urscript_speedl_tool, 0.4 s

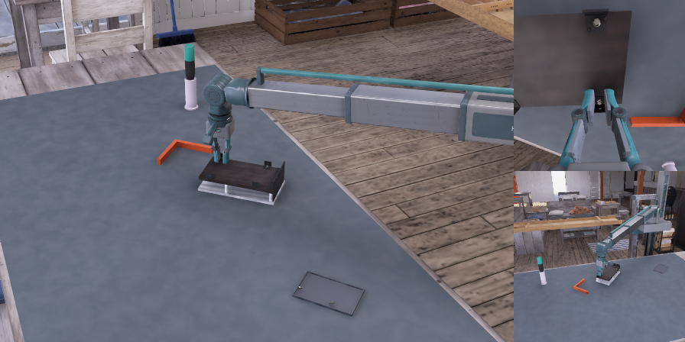R -83 1033 1705, 2 100 8, -96 -1 29, 14. Base. Camera 1097, 1 54 84, 100 -2 0

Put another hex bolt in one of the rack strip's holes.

speedl(in_tool([0.042, -0.043, -0.052, 0.00, 0.01, 0.01]), a=5)
rq_move(207)
set_base([0.000, 0.000, 0.000])
